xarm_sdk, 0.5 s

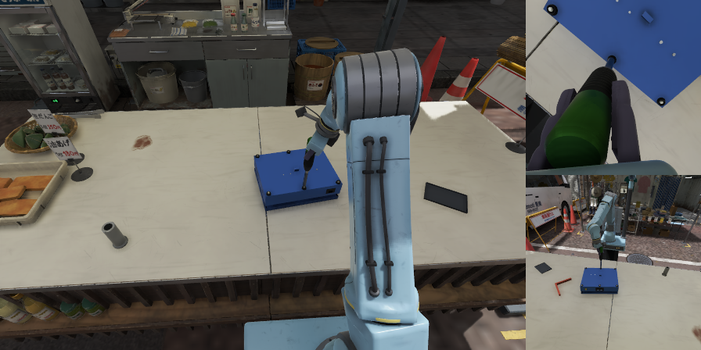R 623 -9 259, 17 29 -94, 87 -49 0, 30. Base. Camera 20 180 775, 69 -4 -72, -6 -100 0
arm.set_servo_cartesian([623.1, -8.6, 258.8, 179.7, -19.5, 60.4])
arm.set_gripper_position(359)
base.move(0.0, 0.0, 0.0)

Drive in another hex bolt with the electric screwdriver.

arm.set_servo_cartesian([623.1, -9.1, 254.3, 179.8, -19.5, 60.4])
arm.set_gripper_position(2)
